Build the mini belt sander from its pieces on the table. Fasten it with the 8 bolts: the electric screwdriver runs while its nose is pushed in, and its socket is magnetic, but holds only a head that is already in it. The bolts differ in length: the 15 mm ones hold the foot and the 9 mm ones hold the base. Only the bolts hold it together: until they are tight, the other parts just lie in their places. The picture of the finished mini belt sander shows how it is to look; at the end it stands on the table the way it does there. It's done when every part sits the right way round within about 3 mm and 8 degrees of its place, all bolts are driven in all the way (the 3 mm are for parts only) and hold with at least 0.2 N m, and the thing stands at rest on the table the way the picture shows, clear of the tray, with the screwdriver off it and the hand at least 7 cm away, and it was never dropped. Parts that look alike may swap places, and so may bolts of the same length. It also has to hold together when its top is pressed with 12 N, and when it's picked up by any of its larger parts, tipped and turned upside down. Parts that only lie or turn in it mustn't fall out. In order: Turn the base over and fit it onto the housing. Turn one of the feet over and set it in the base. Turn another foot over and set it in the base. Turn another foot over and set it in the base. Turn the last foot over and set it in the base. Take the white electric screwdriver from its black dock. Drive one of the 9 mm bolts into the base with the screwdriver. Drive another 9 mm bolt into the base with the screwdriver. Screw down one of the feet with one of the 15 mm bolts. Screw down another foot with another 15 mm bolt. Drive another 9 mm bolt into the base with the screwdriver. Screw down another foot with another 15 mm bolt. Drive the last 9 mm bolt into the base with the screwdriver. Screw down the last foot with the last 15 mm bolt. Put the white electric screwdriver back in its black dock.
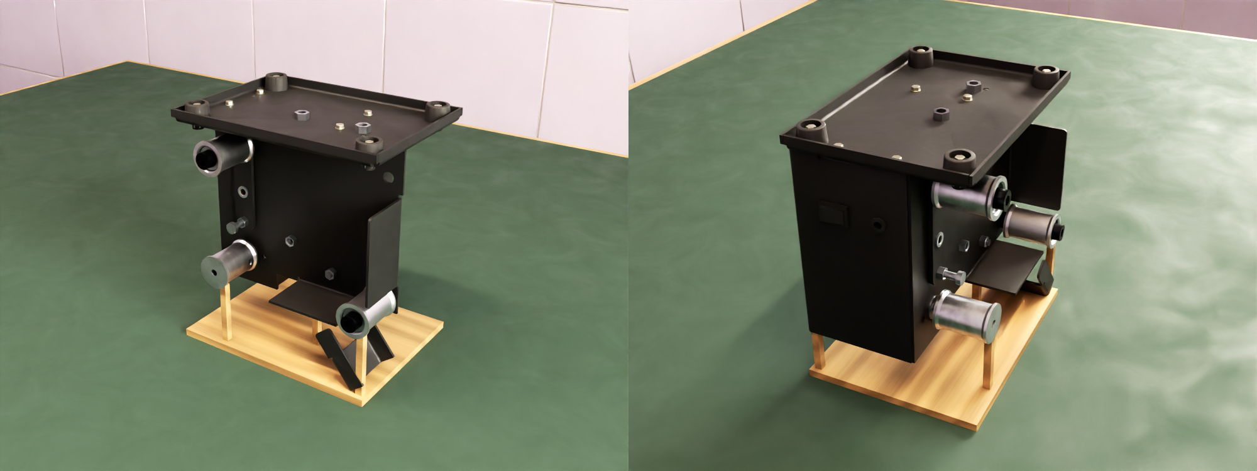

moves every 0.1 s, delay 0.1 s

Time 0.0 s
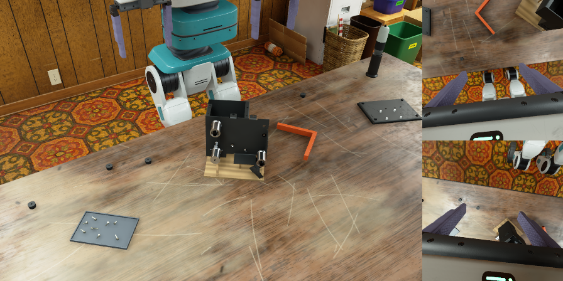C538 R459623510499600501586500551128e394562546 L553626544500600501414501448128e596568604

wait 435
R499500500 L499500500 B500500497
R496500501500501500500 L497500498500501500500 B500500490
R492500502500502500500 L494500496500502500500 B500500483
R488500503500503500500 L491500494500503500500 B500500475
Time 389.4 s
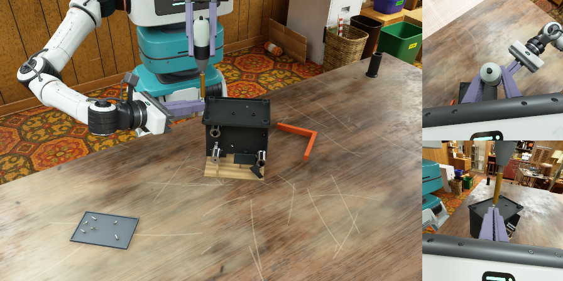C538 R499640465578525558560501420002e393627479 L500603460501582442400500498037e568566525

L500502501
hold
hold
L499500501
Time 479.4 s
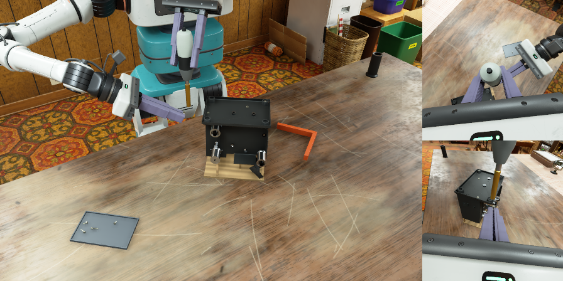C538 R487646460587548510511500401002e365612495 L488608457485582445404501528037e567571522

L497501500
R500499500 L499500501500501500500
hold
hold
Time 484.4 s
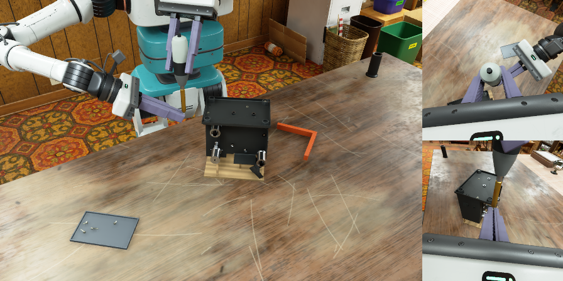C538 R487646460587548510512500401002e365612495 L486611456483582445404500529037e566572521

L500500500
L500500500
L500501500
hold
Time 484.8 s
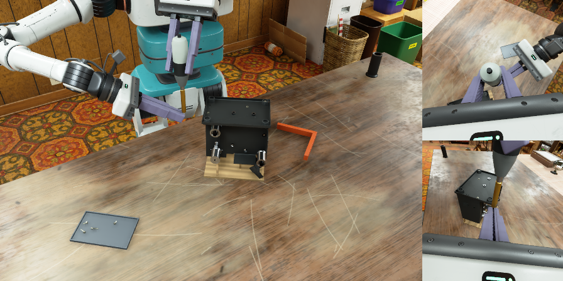C538 R487646460587549510512500401002e365612495 L486611456484582445404501529037e566573521

L500501501
hold
hold
hold
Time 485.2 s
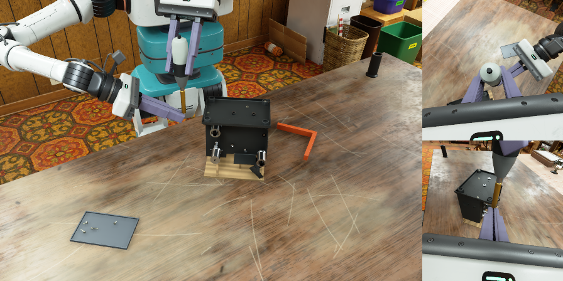C538 R487646460587549510512500401002e365612495 L486612456483581444404501529037e566573521

hold
hold
hold
hold
hold
R500499500500500499500
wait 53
R500500500500500500514
R500500500500500500510
hold
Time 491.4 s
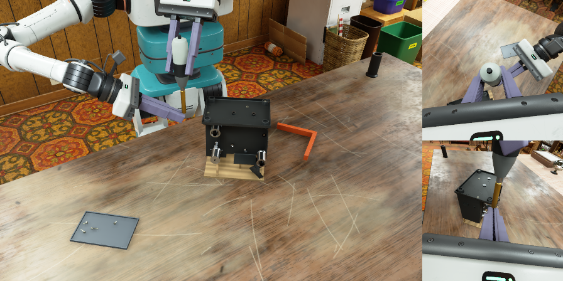C538 R487646460587549510512500401002e365612495 L486612456484581444404501529037e566573521

R500499500
hold
hold
hold
R498500501
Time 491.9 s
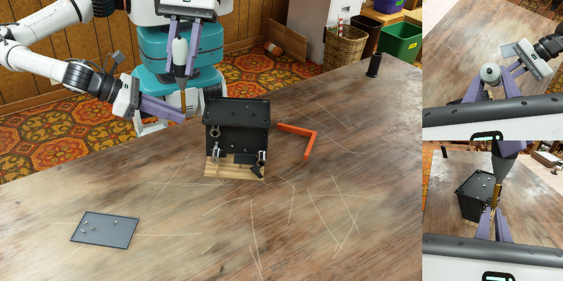C538 R487646460587548510512500401012e365612495 L486612456483582445404500529037e566573521

R496499500
R492499498500500501500
R488501496500500503503 L502498501
R482505492499499506500 L506498502
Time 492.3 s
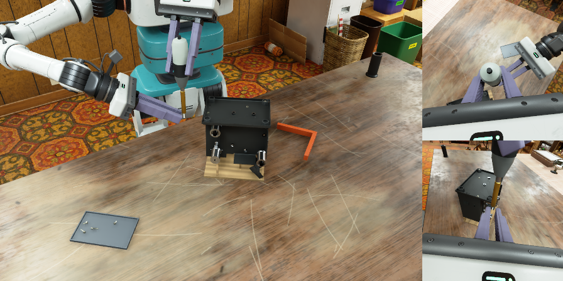C538 R484646460586549510512500401012e364611496 L486612456483582445404500529037e566573521

R476511488498499509500 L512498504
R472518483498498512500 L519499506e516499509
R469525480498498515503 L524500507
R468528477497498517495 L524501507
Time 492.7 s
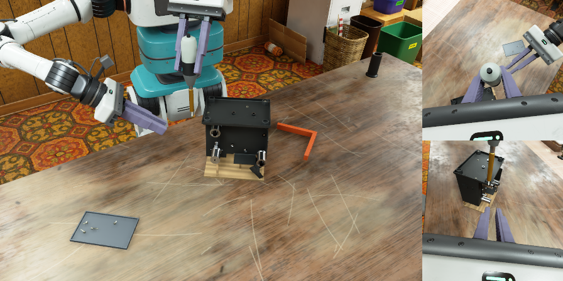C538 R473652453578562510514499401015e364609496 L493612458484581444404501529037e571573523

R468530475497498518500 L521502507
R468530475497498518500 L515504505
R468529475496498519505 L509506503
R467529475496498519500 L503505501
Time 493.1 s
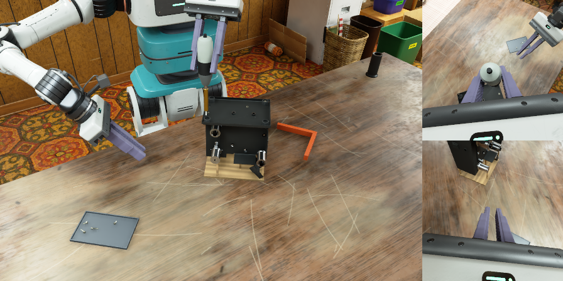C538 R457667441555583509518499402009e369611490 L501614461483581445404500529037e580576528

R467528475496499518500e513499487 L501503500
R466529476497499518500
R466529475497498519500 L500500500
R466528475496498519500
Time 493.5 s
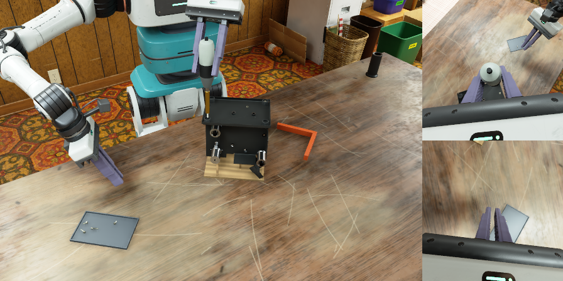C538 R442679430530595506521500402010e375612485 L501615461484582445404500529037e580576528

R467526475496498518500
R470525478497498516500
R474525482497499513500
R481521487497499510500
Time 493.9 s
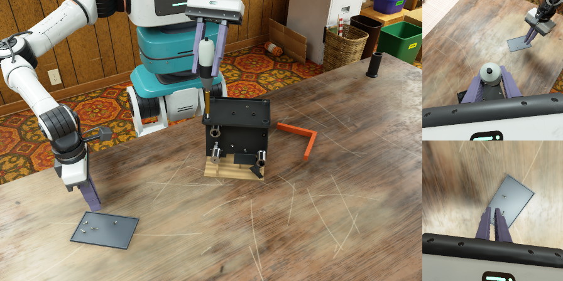C538 R430689421509600503523501403010e381613481 L501615460483582445404500529037e580577528

R487516492498499507500
R494511496
R498507499
hold
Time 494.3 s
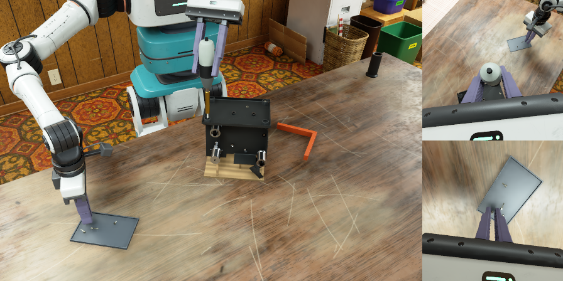C538 R425696418501600501524501403010e384616479 L501615460483582445404500529037e580577528

R500501501
hold
R500500500
hold
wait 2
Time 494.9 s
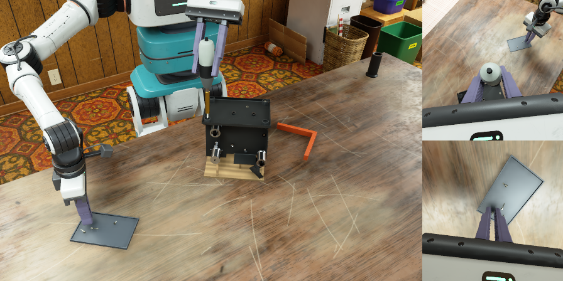C538 R425697418501600501524500403010e384616480 L501615460483582445404500529037e580577528

hold
hold
hold
hold
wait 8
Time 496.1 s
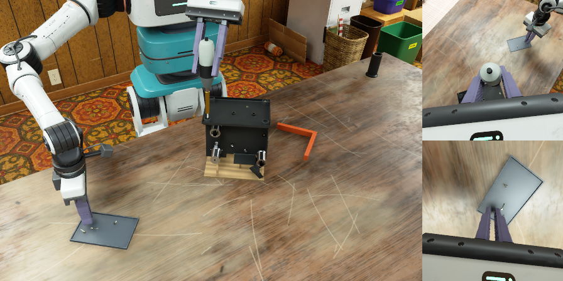C538 R426696418501600501524500403010e384616479 L501615460483582445404500529037e580577528

hold
hold
hold
hold
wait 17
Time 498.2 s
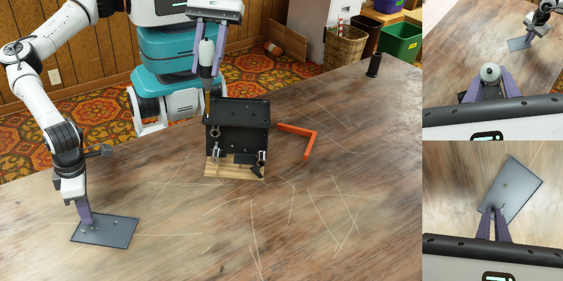C538 R426696418501600501524500403010e384616479 L501615460483582445404500529037e580577528

hold
hold
hold
hold
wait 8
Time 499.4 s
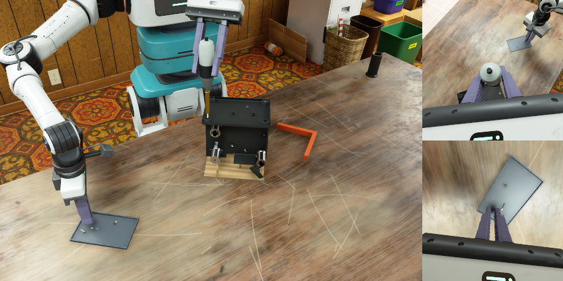C538 R426696418501600501524500403010e384616479 L501615460483582445404500529037e580577528

hold
hold
hold
hold
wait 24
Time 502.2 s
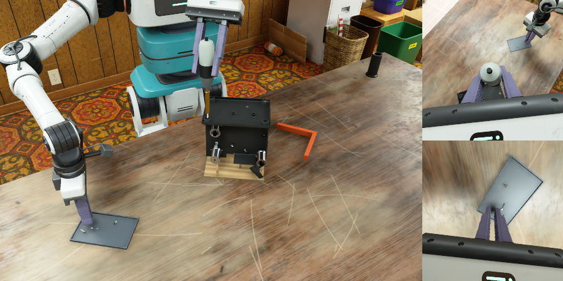C538 R426696418501600501524500403010e384616479 L501615460483582445404500529037e580577528

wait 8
L499500500
R500501500 L499501500
R500503500 L499502501
R500504500 L500501501
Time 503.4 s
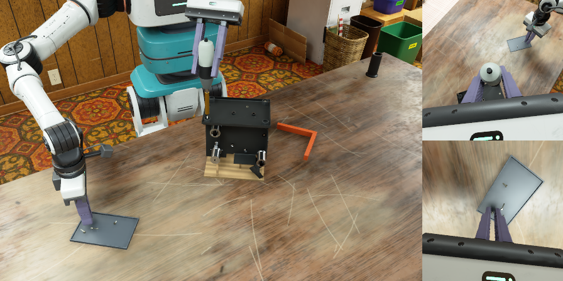C538 R426697418501600501524500403010e384616479 L501616460483582445404500529037e580577528

R500504500 L500501500
R501504500 L500501500
R501504500
R500503500500500500497 L500500501
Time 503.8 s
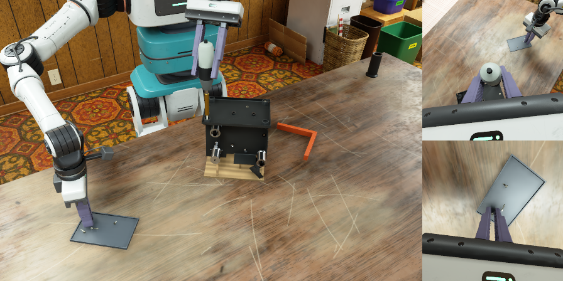C538 R426699418501600501524500403010e385617479 L501617460483582445404500529037e580577527

L500501501
L500501500
hold
R500500500500500500497
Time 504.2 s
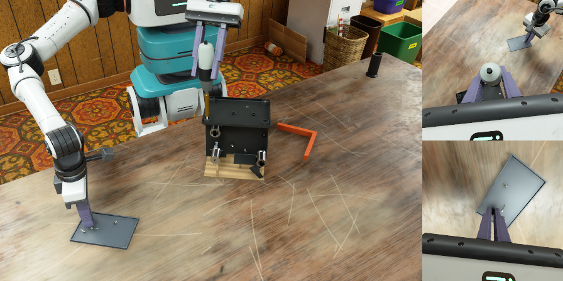C538 R426699418501600501524500403006e385617479 L501617460483582445404500529037e580578527

L500499501
hold
hold
hold
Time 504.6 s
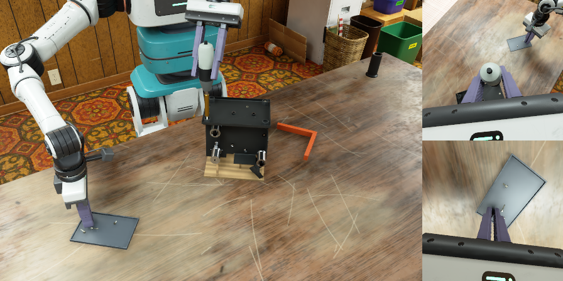C538 R426699418501600501524501403006e385617479 L501617460483582445404500529037e580578527

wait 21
L500501500
L500502500
L501502500
L501501500
L500501501
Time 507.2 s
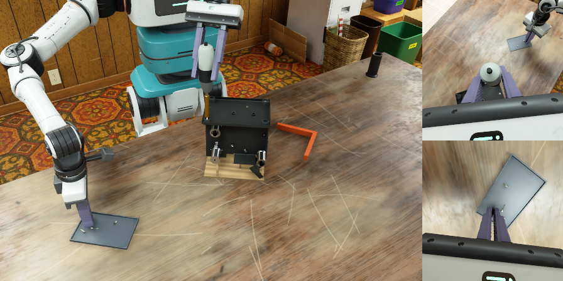C538 R426699418501600501524501403006e385617479 L501618460483582445404500529037e580578527

hold
L500500500
L499499499
L499499499
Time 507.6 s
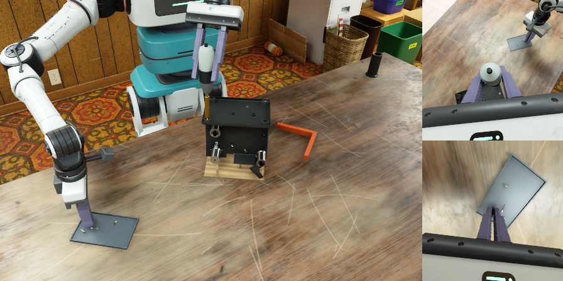C538 R426699418501600501524501403006e385617479 L501619460483582445404500529037e580578527

L500499500
L501499501
L501499502
hold
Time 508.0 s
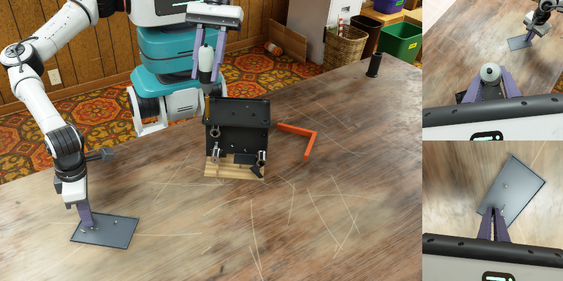C538 R426699418501600501524501403006e385617479 L501619460484582445404500529037e580578527

L499499501
L498499500
L499500500
L500500500
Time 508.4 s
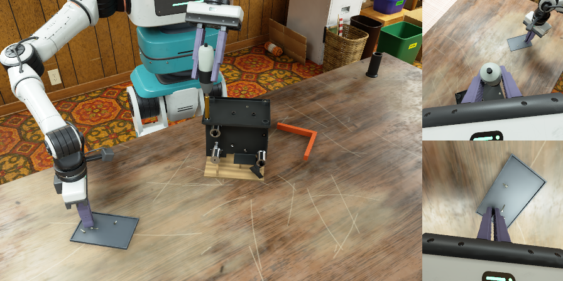C538 R426699418501600501524501403006e385617479 L501619460484581444404501529037e580578527

L501501500
hold
hold
hold
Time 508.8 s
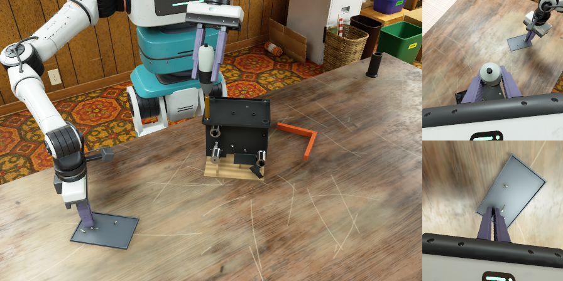C538 R426699418501600501524500403006e385617479 L501619460484581444404501529037e580579527

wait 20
R500499500
R500496500500501500500 L500503500
R501495501500504500500 L500505500
R504496502500509500500 L500505500
R507498502500514500500 L500505500
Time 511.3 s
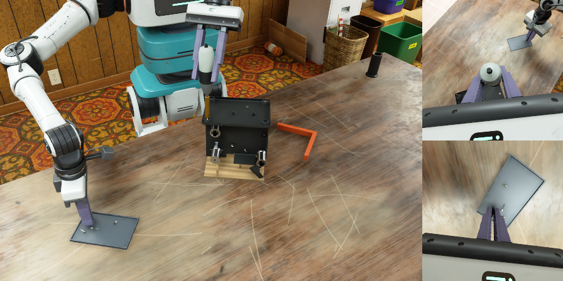C538 R426698418501600501520500402006e384616479 L501620460484581444404501529037e580579527

R508499502500517500500 L500505500
R508501503500517500500 L500505500
R507503503500514500500 L500505500501500500500
R505504502500509500500
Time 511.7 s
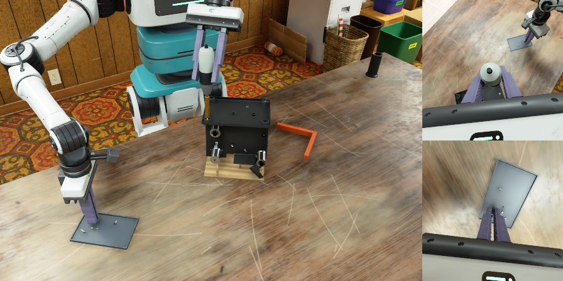C538 R429697419501600500498500400006e385617479 L501620461483581444404501529037e580579527

R502504501500504500500
R500504500500501500506
hold
hold
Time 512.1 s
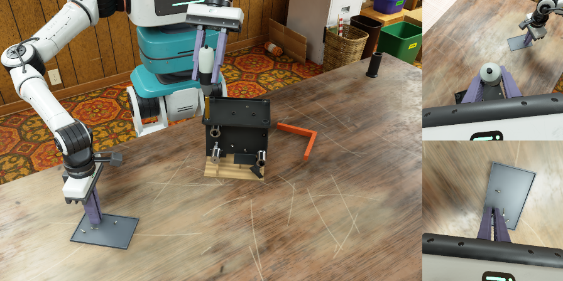C538 R430699420501600500489500401006e386618479 L501620461483581444404500529037e580579527

R500500500
hold
hold
hold
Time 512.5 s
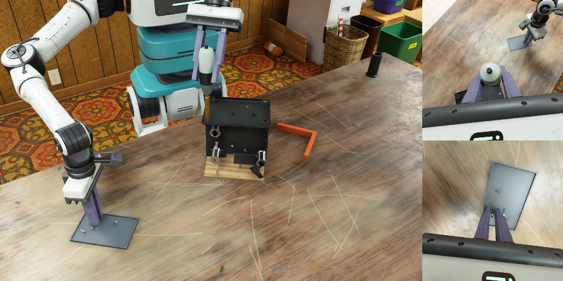C538 R430699420501600500490500401012e386618479 L501620460483581444404500529037e580579527

hold
R499500500
R498500500
R497501500
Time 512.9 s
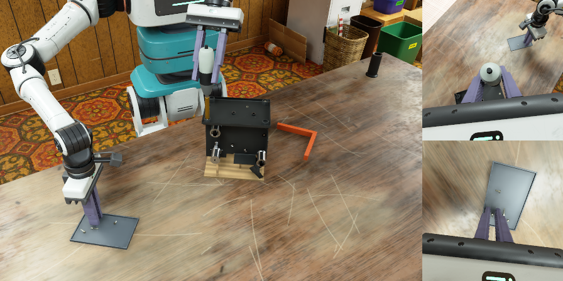C538 R430699420501600500490500401012e385617479 L501620460483581444404500529037e580579527

R495501500
R493501500 L500505500
R492501500
R493501500
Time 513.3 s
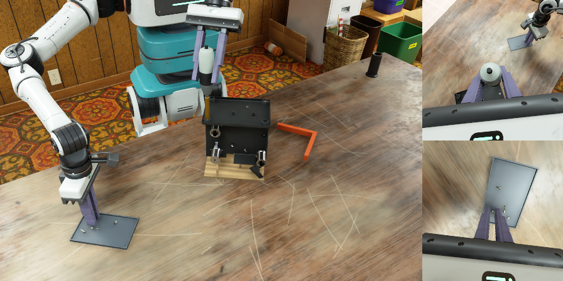C538 R428699420501600500489500401012e384617480 L501620460483581444404500529037e580579527

R494501500 L499504500
R496501500
hold
R499501500500500500488
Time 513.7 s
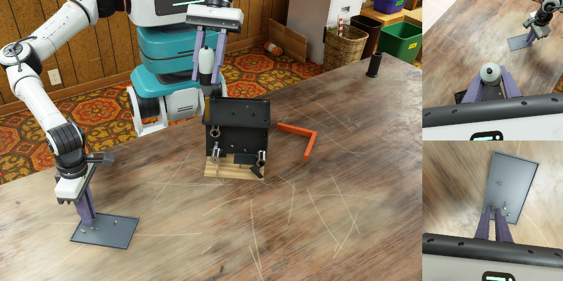C538 R425699420501600500490500401012e383617481 L501621460484581444404501529037e580579527

L500504500
hold
hold
hold
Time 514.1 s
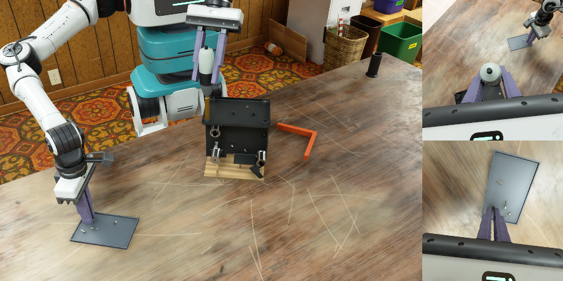C538 R425699420501600500489500401002e383617481 L501621461484581444404501529037e580580527

hold
hold
L500505500
hold
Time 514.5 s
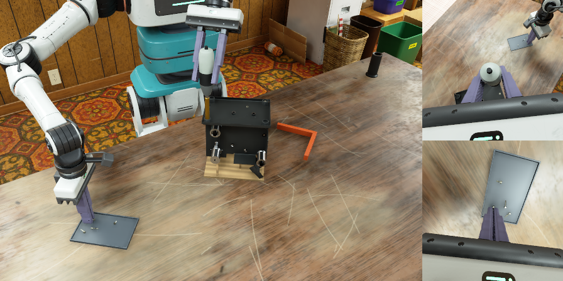C538 R425699420501600500490500401002e383617481 L501621460484581444404501529037e580580527

hold
hold
hold
hold
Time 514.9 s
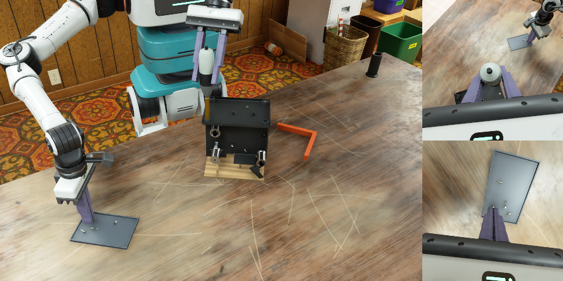C538 R425699420501600500490500401002e383617481 L501621461483581444404500529037e580580527

R500501500
hold
L499505500
hold
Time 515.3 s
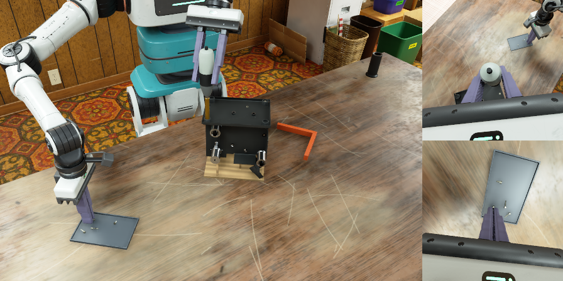C538 R425699420501600500490500401002e383617481 L501621460483581444404500529037e581580527

hold
hold
hold
hold
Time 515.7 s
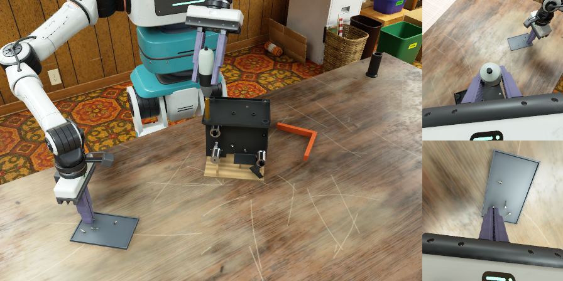C538 R425699420501600500490500401002e383617481 L501621460484581444404501529037e580580527

hold
hold
hold
L500505500
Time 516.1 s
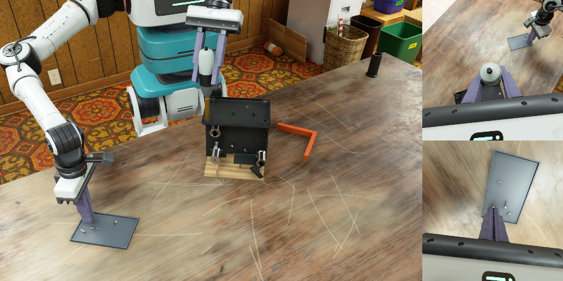C538 R425699420501600500490500401002e383617481 L501621460484581444404501529037e580580527

hold
hold
hold
L500504500
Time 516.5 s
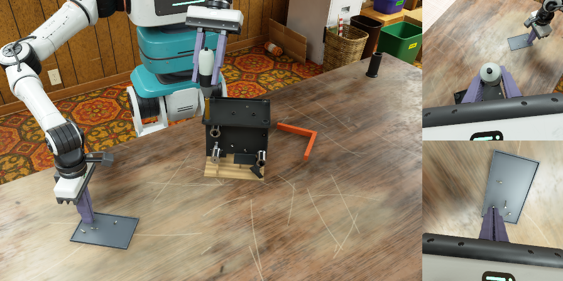C538 R425699420501600500490500401002e383617481 L501621460484581444404501529037e580580527

hold
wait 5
L500502500
L500501500
L500497500
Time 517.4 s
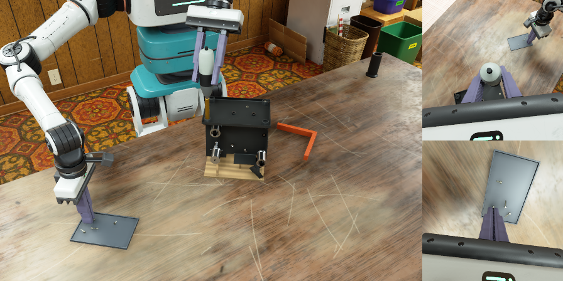C538 R425699420501600500490500401002e383617481 L501621460483581444404500529037e581580527

L500493500e499493501
L500489500
L500484500
L499488500
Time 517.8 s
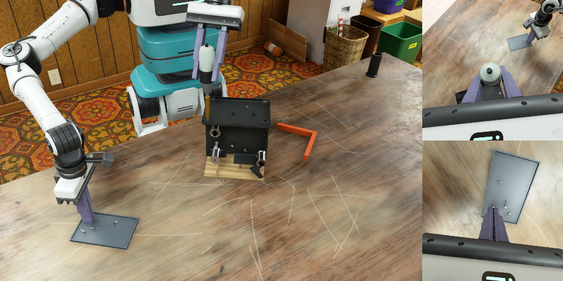C538 R425699420501600500490500401002e383617481 L501617460483582445404500529037e580577528

hold
hold
hold
hold
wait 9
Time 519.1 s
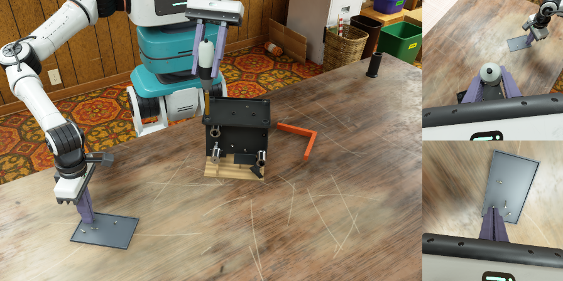C538 R425699420501600500490500401002e383617481 L501616460483582445404500529037e580577528

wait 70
R500500500 L500498501
R500498499 L500495501500499500500
R502493501500500499500 L499489500500497500500
R505487505500500497500 L497481500500495500500
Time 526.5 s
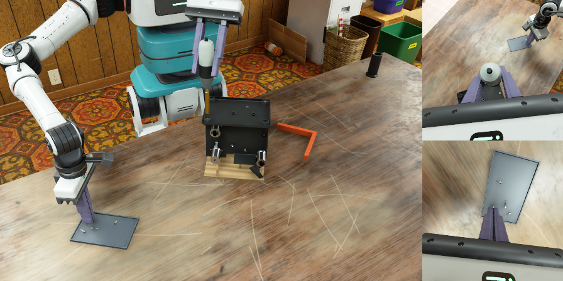C538 R425699420501600500490500401002e383617481 L501615460484582445404500528037e580576528

R509482510499500494500 L495476501499493500500
R515477515499500490500 L494476502499491500500
R521474521500499486500 L495479501500491500500
R524472526500499483500 L497484501500494500500
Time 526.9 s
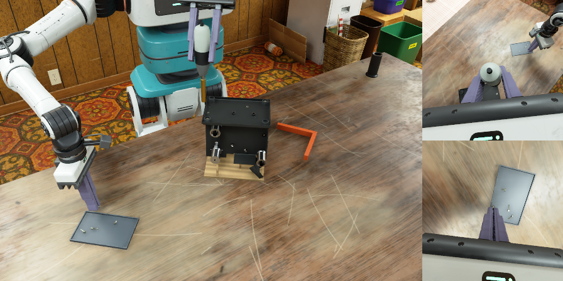C538 R432689427516599499490500400002e374613486 L499605461492582443401500515037e572568526

R527471529500499482500 L498491501500497500500
R529470530500499481500
R529469530500499480500 L500499500
R529469531500499480500
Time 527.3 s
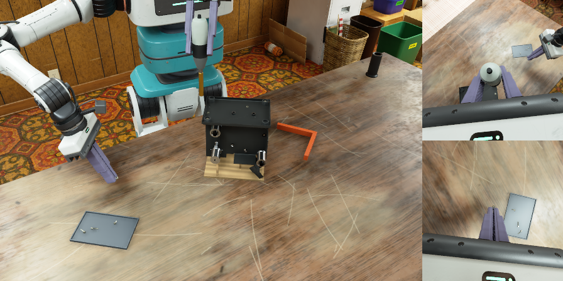C538 R442677438539592498491501400002e366610493 L498602461493582443401500512037e571567526

R530469530499499481500
R533470527499499481500
R536473524500499480500 L500499501500499500500
R540475520500499480500
